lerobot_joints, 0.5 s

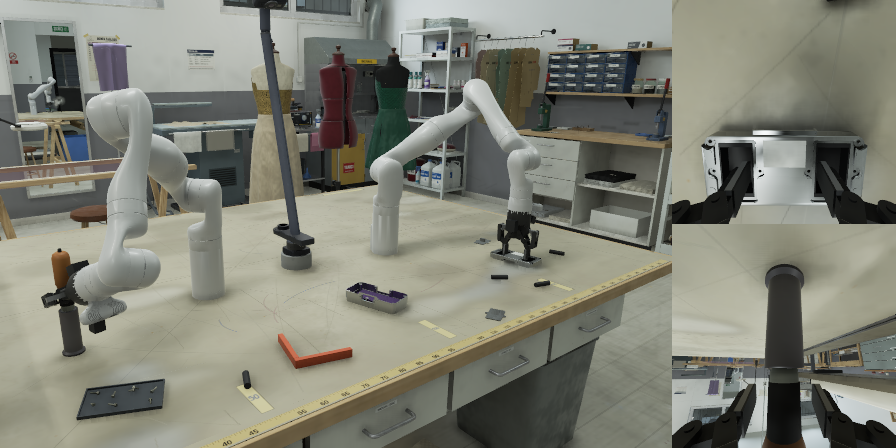R joints -45 56 -14 93 52 94 19, 200 -707 136, -88 -23 -42, 26 -97 -1, 58. L joints -75 55 -55 106 59 52 74, 392 620 32, 0 0 -100, 99 12 0, 68. Camera 1424 -866 599, -78 56 -27, 58 81 0
{"right_j1.pos": -45.4, "right_j2.pos": 55.6, "right_j3.pos": -14.0, "right_j4.pos": 92.5, "right_j5.pos": 51.9, "right_j6.pos": 94.2, "right_j7.pos": 19.3, "right_grip.pos": 68, "left_j1.pos": -74.5, "left_j2.pos": 55.4, "left_j3.pos": -54.9, "left_j4.pos": 106.3, "left_j5.pos": 58.8, "left_j6.pos": 52.3, "left_j7.pos": 73.6, "left_grip.pos": 80}

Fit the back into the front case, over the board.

{"right_j1.pos": -45.4, "right_j2.pos": 55.6, "right_j3.pos": -14.0, "right_j4.pos": 92.5, "right_j5.pos": 51.9, "right_j6.pos": 94.2, "right_j7.pos": 19.3, "right_grip.pos": 68, "left_j1.pos": -73.4, "left_j2.pos": 54.5, "left_j3.pos": -52.4, "left_j4.pos": 106.4, "left_j5.pos": 57.5, "left_j6.pos": 50.3, "left_j7.pos": 74.5, "left_grip.pos": 80}
